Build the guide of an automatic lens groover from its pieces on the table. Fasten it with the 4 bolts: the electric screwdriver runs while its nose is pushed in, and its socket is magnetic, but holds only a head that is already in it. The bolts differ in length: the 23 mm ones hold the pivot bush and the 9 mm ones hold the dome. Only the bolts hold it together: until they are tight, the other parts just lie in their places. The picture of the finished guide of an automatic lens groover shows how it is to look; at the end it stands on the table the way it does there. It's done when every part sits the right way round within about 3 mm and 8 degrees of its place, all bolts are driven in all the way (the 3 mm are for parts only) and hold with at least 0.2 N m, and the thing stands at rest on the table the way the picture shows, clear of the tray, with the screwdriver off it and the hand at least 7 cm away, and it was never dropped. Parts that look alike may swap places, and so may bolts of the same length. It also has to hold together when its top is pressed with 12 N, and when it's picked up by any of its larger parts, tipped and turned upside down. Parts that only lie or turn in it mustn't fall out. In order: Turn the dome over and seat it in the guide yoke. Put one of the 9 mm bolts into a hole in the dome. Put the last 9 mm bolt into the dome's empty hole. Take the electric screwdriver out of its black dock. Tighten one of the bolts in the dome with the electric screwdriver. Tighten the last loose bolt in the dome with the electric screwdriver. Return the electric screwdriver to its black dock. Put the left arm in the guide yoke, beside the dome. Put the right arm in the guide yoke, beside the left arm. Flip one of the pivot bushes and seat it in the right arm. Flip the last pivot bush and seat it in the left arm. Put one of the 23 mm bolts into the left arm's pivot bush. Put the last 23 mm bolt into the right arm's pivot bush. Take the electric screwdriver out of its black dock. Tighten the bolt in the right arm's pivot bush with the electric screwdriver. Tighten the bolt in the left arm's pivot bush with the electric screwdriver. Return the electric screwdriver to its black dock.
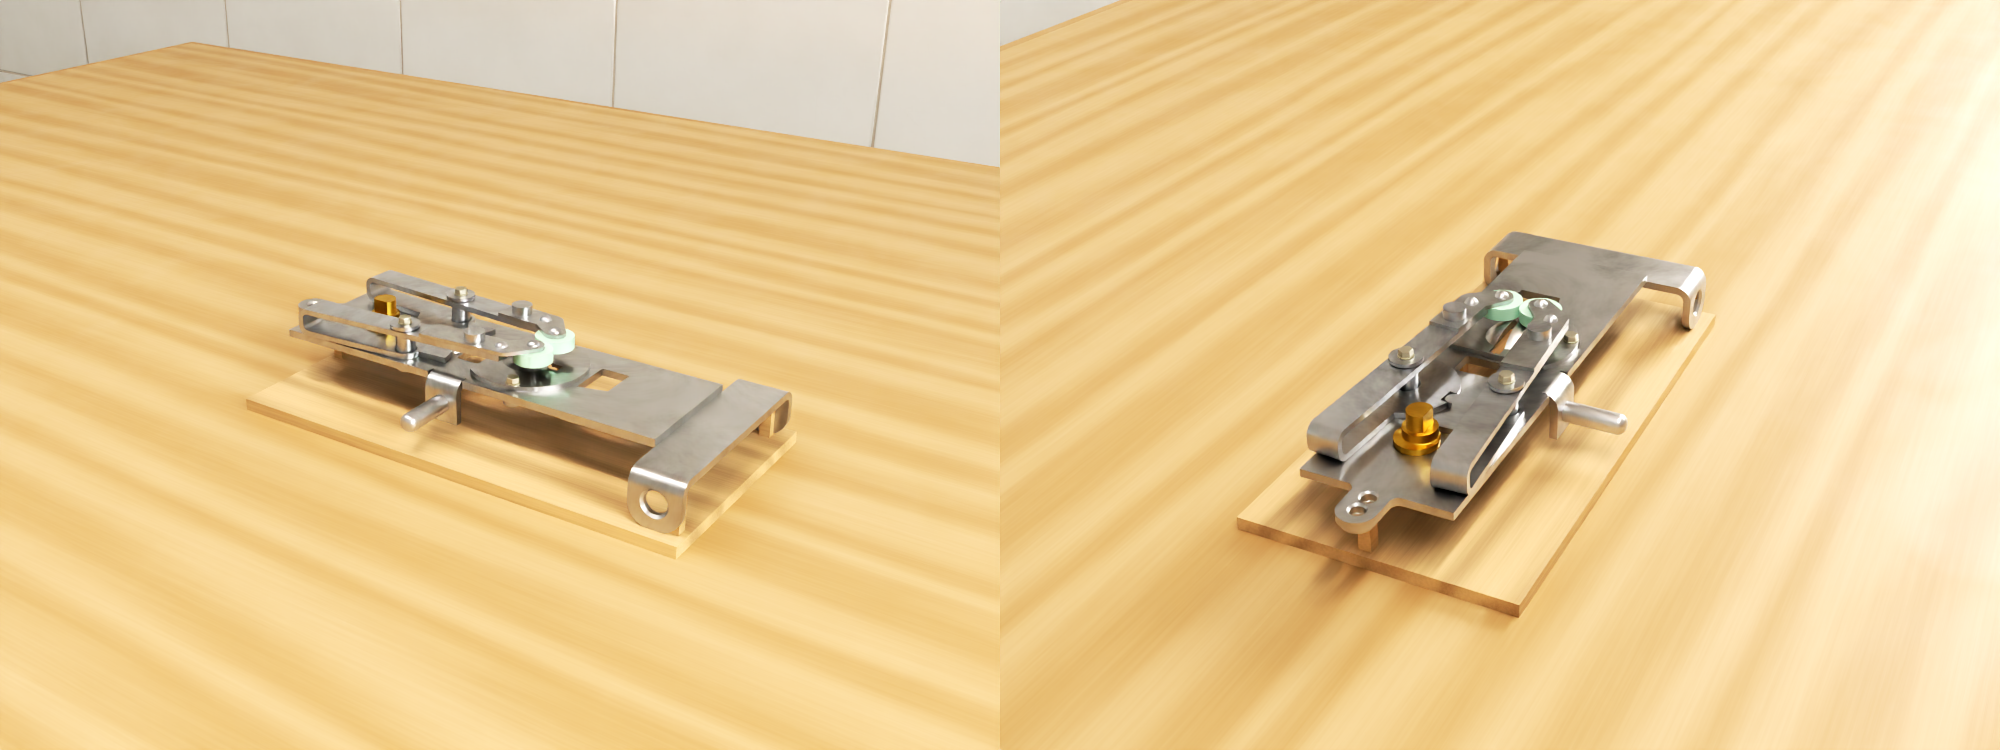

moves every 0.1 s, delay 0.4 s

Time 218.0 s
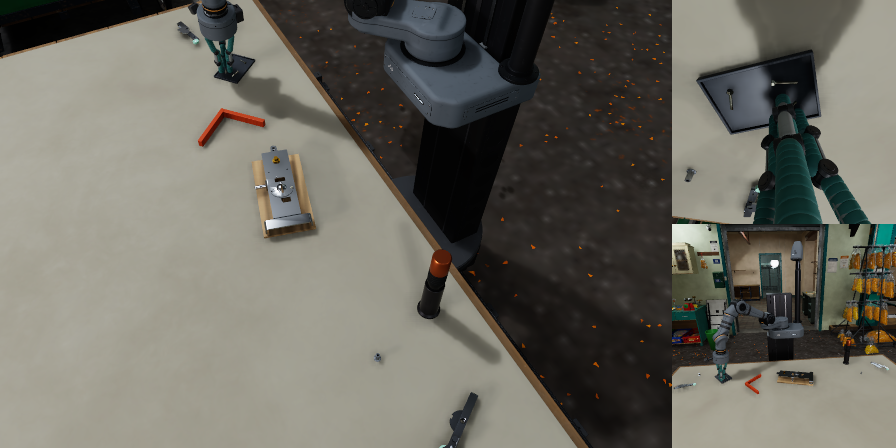C555 R415754575493599511509512401013e458638554

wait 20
R500500501
hold
hold
hold
hold
hold
hold
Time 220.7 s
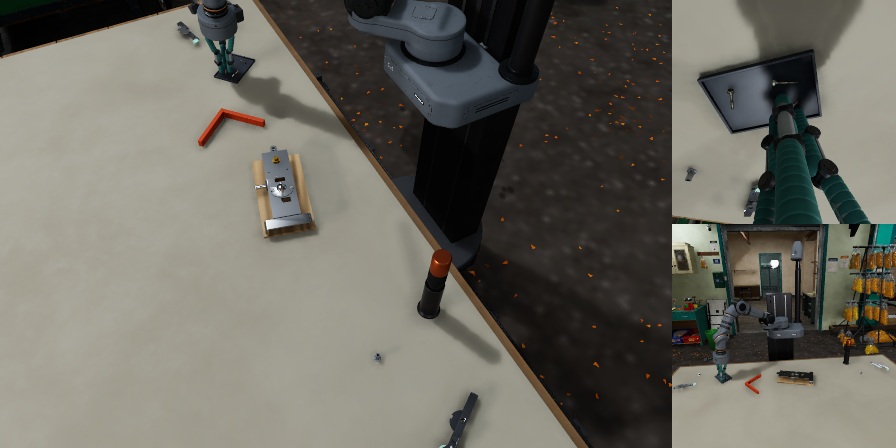C555 R415754576493599512509512401013e458638555

hold
hold
hold
hold
hold
hold
R500501500500500500487
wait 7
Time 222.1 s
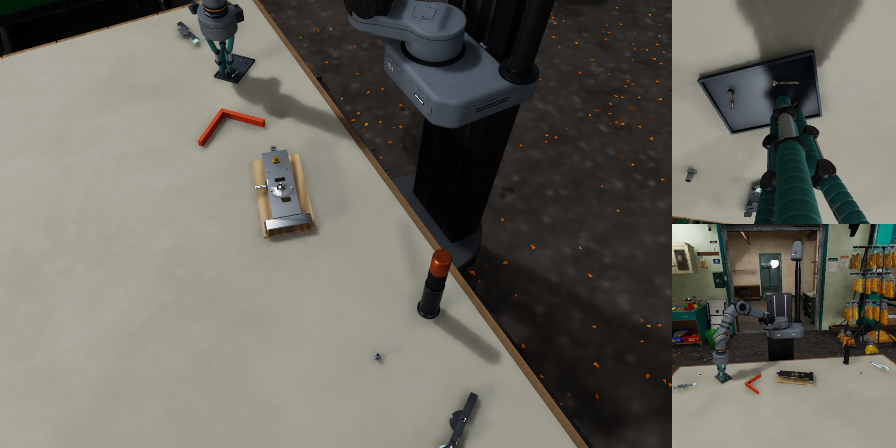C555 R415754576493599511509512401009e458638555

hold
hold
hold
hold
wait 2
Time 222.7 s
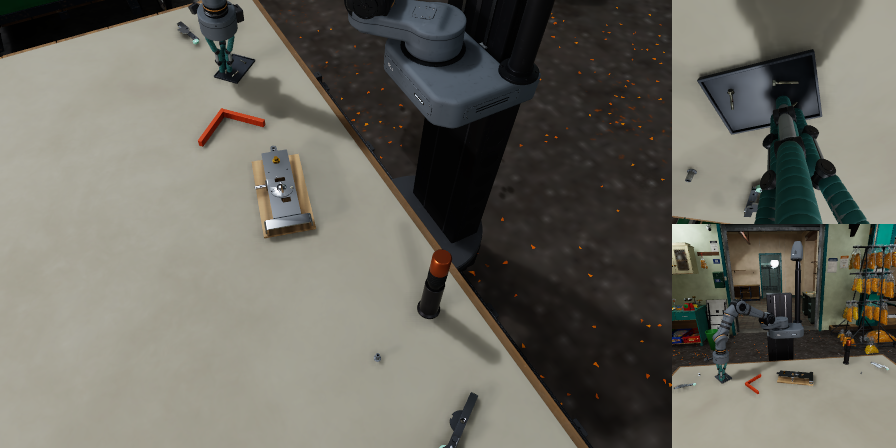C555 R415754576493599512509512401009e458638555

hold
hold
hold
hold
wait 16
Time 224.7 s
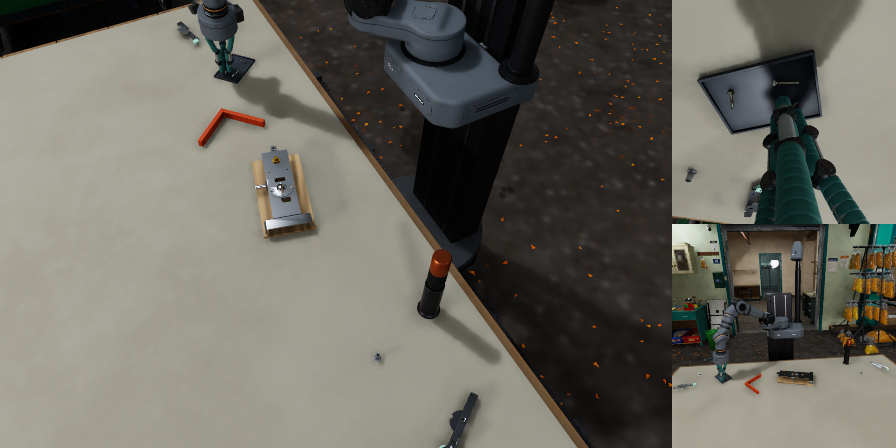C555 R415754576493599511509512401009e458638555

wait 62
R500498500
R500494500
R501487498500498499500
R502480494499495498500
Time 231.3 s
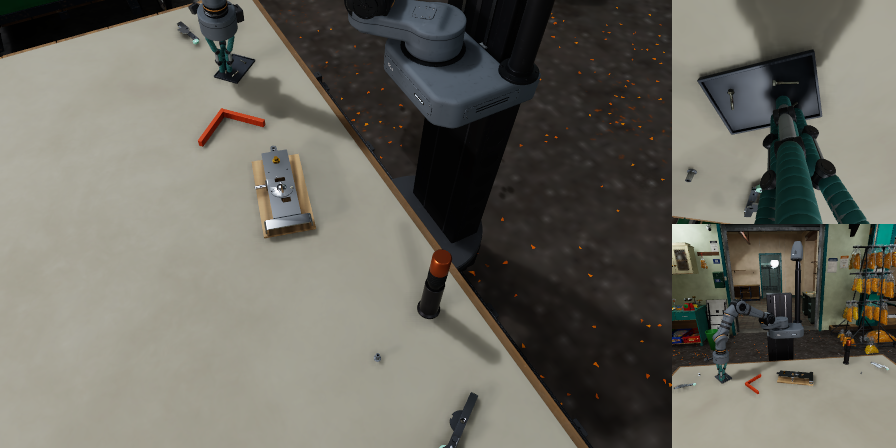C555 R415754576493599511509512401009e458638555

R504478487498489497500
R507481480496483495500
R509487474494478493500
R510493470493475493500
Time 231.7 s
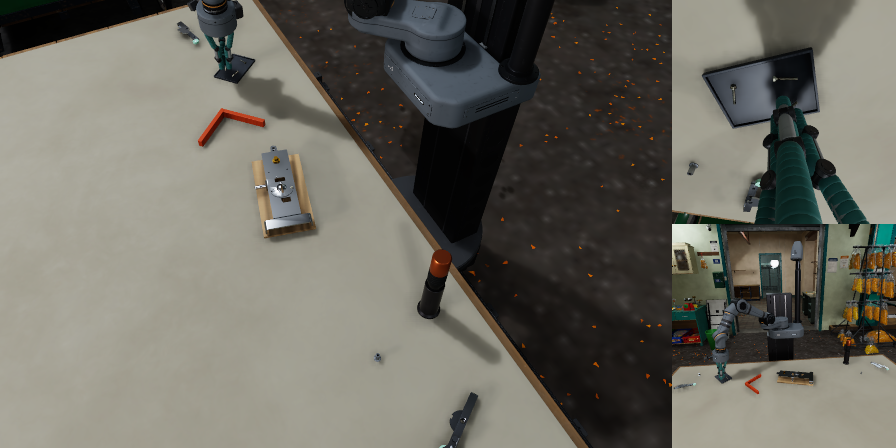C555 R415750575494599511512512401009e459636554

R510496469493475494500
R511497470493475494500
R511497470492474495500
R510497471491474495500
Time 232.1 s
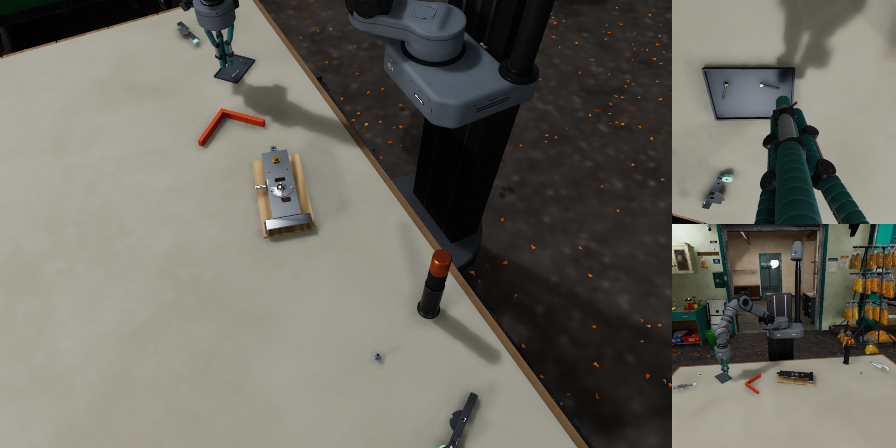C555 R418743567498600505534506406009e462631551

R510496471490474496500
R510497470489474497500
R510497470489475498500
R510497470489475498500
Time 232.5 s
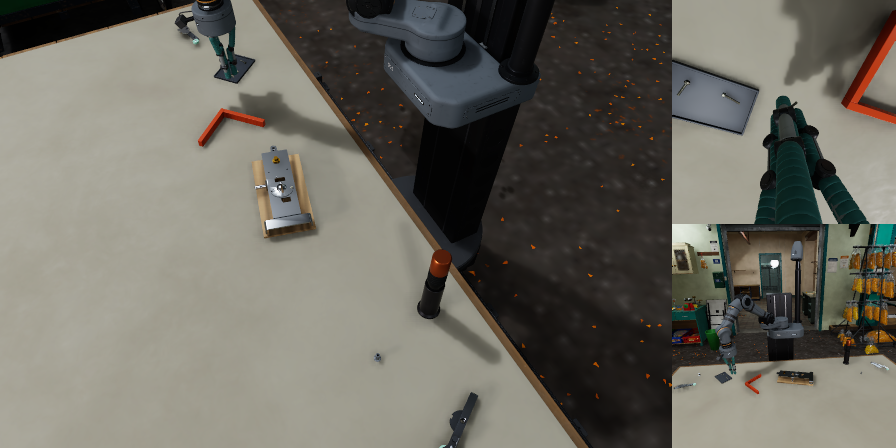C555 R422741554506600496567493427009e462630548

R510496471489475499500
R510496470488475499500
R511496470487476500500
R510497469486476501500
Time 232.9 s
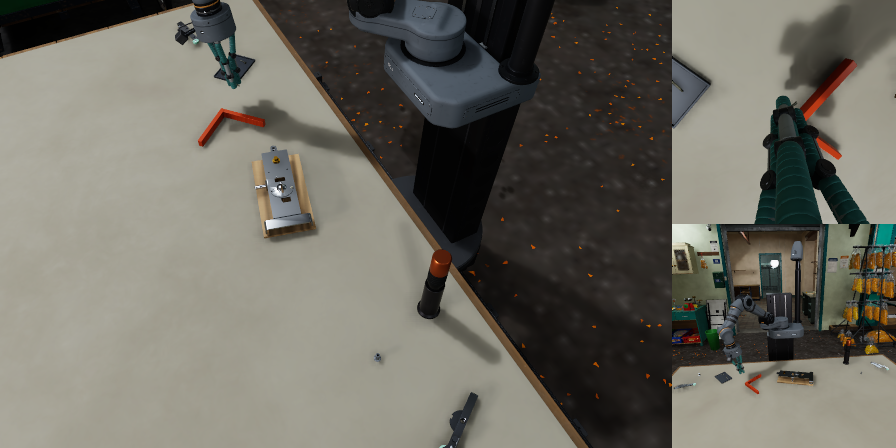C555 R427740539516598484591480465009e461630545

R510496470486476501500
R510496470486476502500
R510496470486477503500
R511496471485477503500
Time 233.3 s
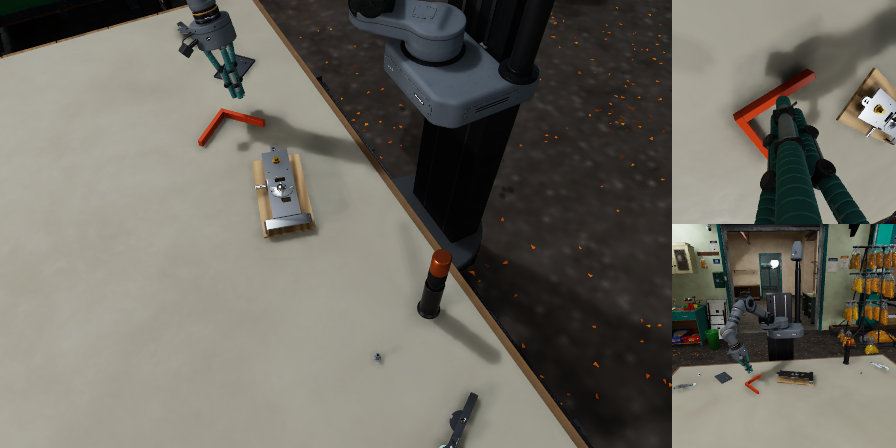C555 R431738528523594476597476500009e460631541

R511496471484478503500
R510496471484478504500
R510496471484478505500
R509495470483479506500
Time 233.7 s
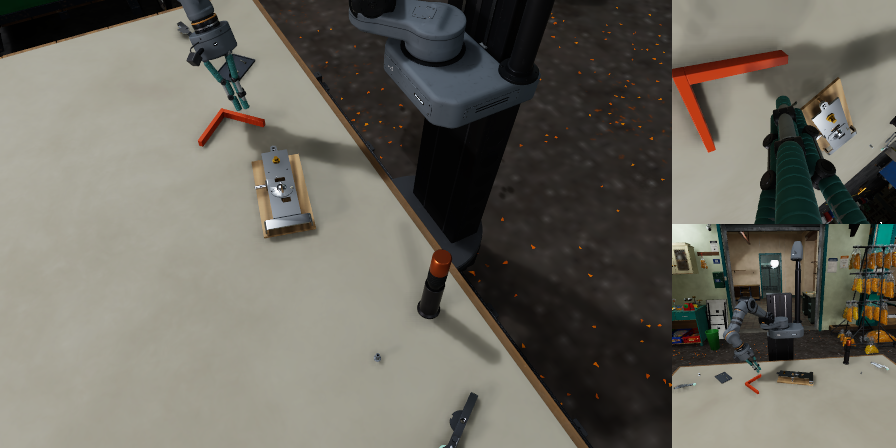C555 R436736513531588465589485543009e458633538

R509495470482480506500
R510496471482480506500
R510496471482481507500
R510496471482481508500e498510493
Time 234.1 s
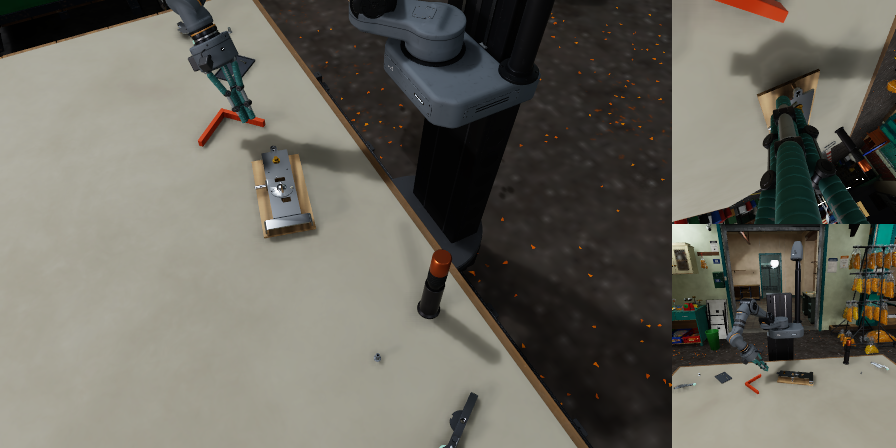C555 R441734500539581457570504572009e457635534

R510497471481482508500
R509499471480483508500
R509499470480483509500
R510499470480483510500
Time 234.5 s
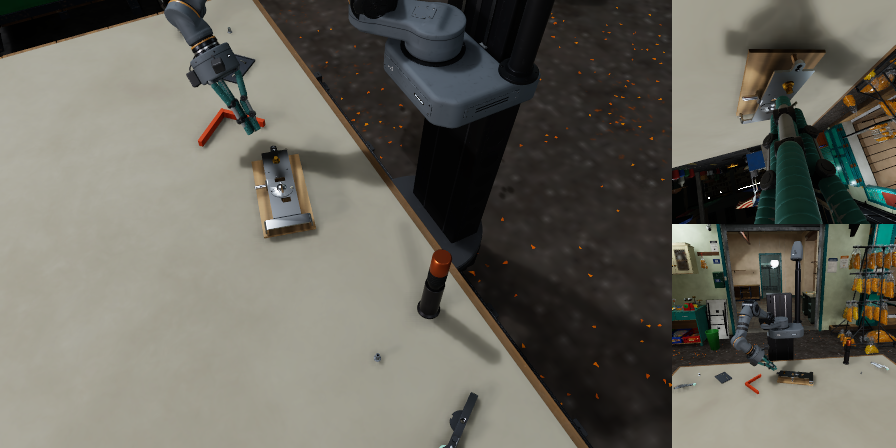C555 R444733489545574450548528583009e455638530

R510499471480485510500
R510499471480486510500
R509500470479486511500
R510500470479486511500
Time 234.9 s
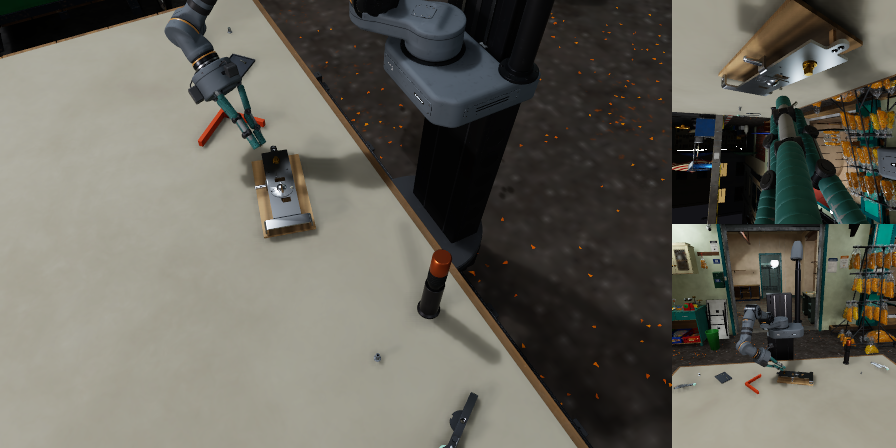C555 R449732476551564443519557580009e453644526

R509504473481488510500
R508511478483491509500
R505517485488494507500
R502522493494497504500
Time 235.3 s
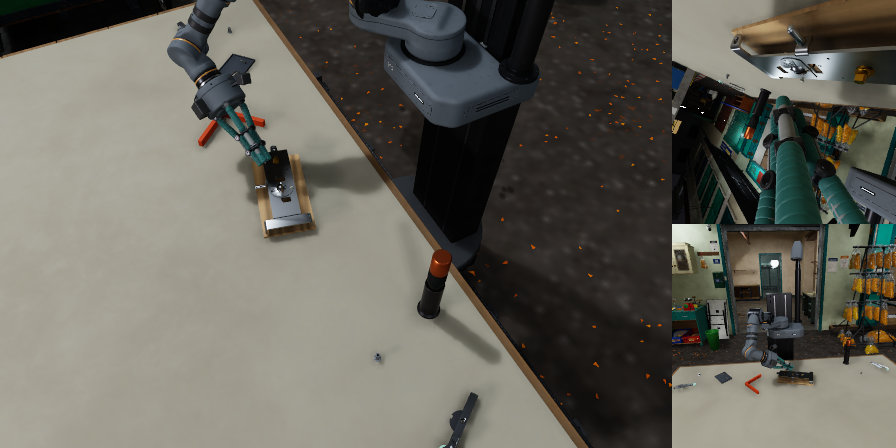C555 R454732461556553436488581557009e452649520

R501522498
R500516500
R499509500
R500504500500500500500
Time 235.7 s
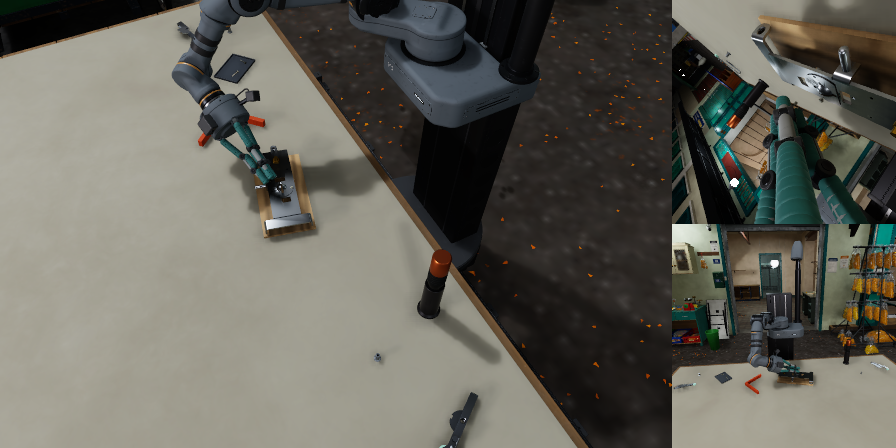C555 R457737452559545433472589536009e450658514

hold
hold
hold
hold
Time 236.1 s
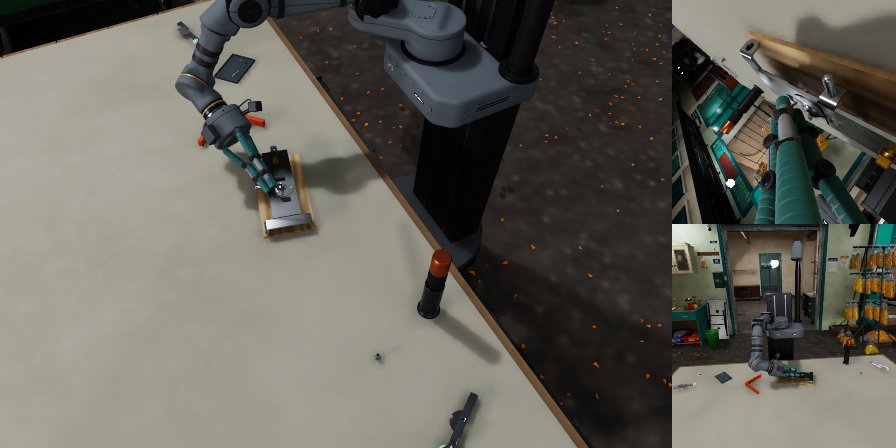C555 R457743452559545433472589535009e449664513

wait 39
R500500501
R499501502
R499502502
hold
hold
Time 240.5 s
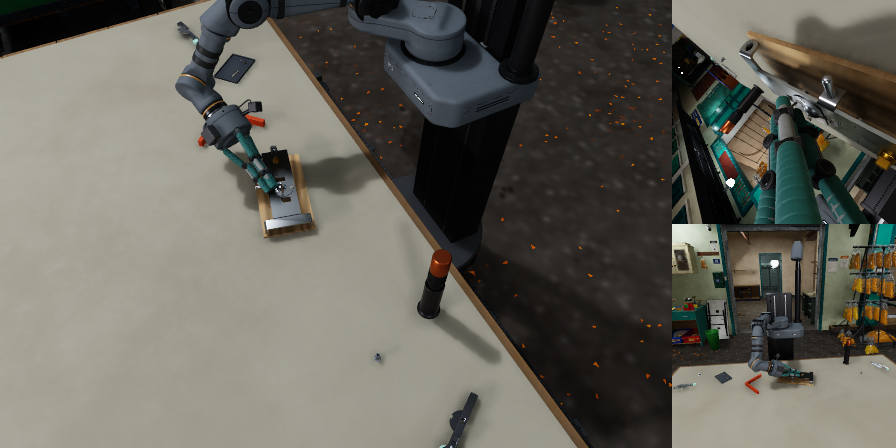C555 R457743452559545433472589535009e449664513

hold
hold
hold
hold
hold
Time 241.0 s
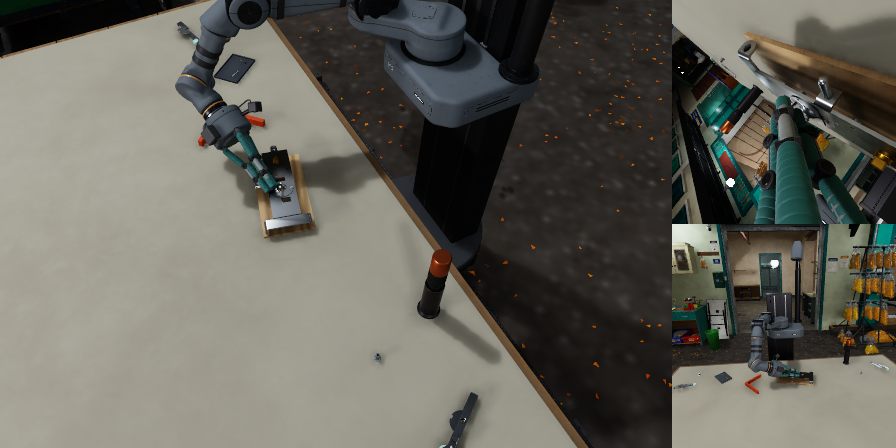C555 R457744453559545433472589535009e449665514

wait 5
R500501500
R500503500
R500504500
R500503500
hold
hold
hold
hold
